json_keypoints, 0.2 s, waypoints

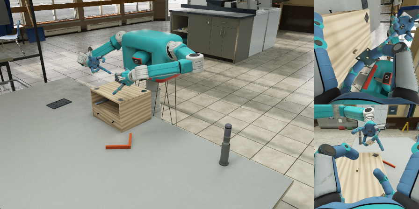R 444 6 1094, 0 100 0, 71 0 -71, 40, tips 0 -26 111, 96 0 108, 0 27 111, -96 0 108. L 461 201 1048, 0 -90 -44, 64 -34 69, 19, tips 0 17 111, 87 0 116, 0 -15 111, -87 0 116. Base. Camera 1349 1373 1588, -64 -63 -43, -70 71 0
{"right": {"points": [443.2, -114.1, 1094.1, 422.6, 6.0, 1115.4, 464.6, 5.9, 1073.2], "thumb": [0.0, -26.2, 110.7], "index": [95.9, 0.0, 108.4], "middle": [0.0, 26.7, 110.9], "ring": [-96.5, 0.0, 108.3]}, "left": {"points": [461.0, 308.7, 1100.3, 472.9, 194.3, 1060.9, 448.2, 207.4, 1034.2], "thumb": [0.0, 16.7, 111.1], "index": [86.6, 0.0, 115.7], "middle": [0.0, -15.4, 111.2], "ring": [-86.6, 0.0, 115.7]}, "base": [0.0, 0.0, 0.000]}

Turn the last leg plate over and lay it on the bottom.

{"right": {"points": [443.6, -113.9, 1093.7, 423.2, 6.1, 1114.9, 465.0, 6.0, 1072.8], "index": [96.0, 0.0, 108.3], "middle": [0.0, 27.0, 110.8], "ring": [-96.8, 0.0, 108.3]}, "left": {"points": [456.4, 278.0, 1103.0, 464.3, 162.0, 1070.8, 448.7, 168.1, 1054.0], "thumb": [0.0, 14.1, 109.7], "index": [85.7, 0.0, 115.9], "middle": [0.0, -11.4, 108.7], "ring": [-86.1, 0.0, 116.2]}}
